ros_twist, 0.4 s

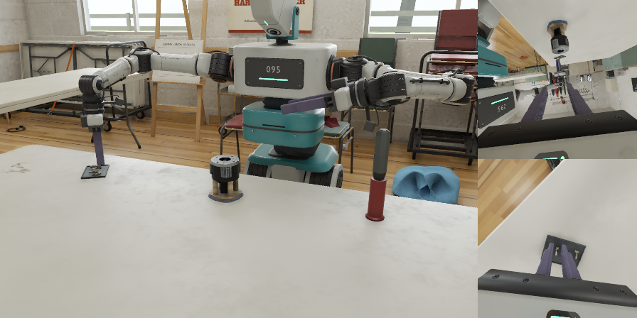R 423 -522 36, 0 0 -100, 73 69 0, 20. L 410 149 273, 0 -97 -26, 100 0 0, 50. Base. Camera 1467 507 515, -85 -41 -33, -43 90 -1

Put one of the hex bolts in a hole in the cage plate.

right_twist: {linear: {x: 0.003, y: 0.002, z: -0.024}, angular: {x: 0.00, y: 0.00, z: 0.02}}
right_gripper: {position: 0.020}
left_twist: {linear: {x: 0.000, y: 0.000, z: 0.000}, angular: {x: 0.00, y: 0.00, z: 0.00}}
left_gripper: {position: 0.050}
cmd_vel: {linear: {x: 0.000, y: 0.000}, angular: {z: 0.000}}
